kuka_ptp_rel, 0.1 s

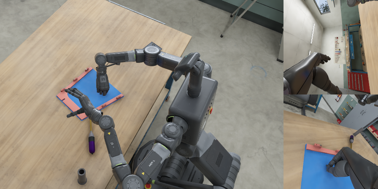R joints 86 8 -78 47 111 -89 -92, 548 -7 19, -1 1 -100, -63 78 1, 0, tips 14 40 125, 17 48 125, 6 44 74, -10 40 66, -22 39 60. L joints 93 84 -71 127 20 -34 19, 558 335 327, 88 33 -33, -46 75 -48, 96, tips 15 12 123, 21 -106 124, 4 -107 125, -13 -107 121, -27 -101 104. Torso joints 188. Base. Camera 1 1030 1631, 17 -57 -80, -89 -44 12

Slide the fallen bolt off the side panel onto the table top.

R: PTP_REL {A1 -0.09, A2 0.52, A3 -0.03, A4 0.89, A5 -0.18, A6 0.11, A7 0.07}
R: SET_thumb({thumb_x -0.8, thumb_y -5.6, thumb_z 2.0})
R: SET_index({index_x -1.8, index_y 6.5, index_z 3.3})
R: SET_ring({ring_x 0.0, ring_y -0.1, ring_z -1.0})
R: SET_little({little_x -0.1, little_y 0.0, little_z -1.0})
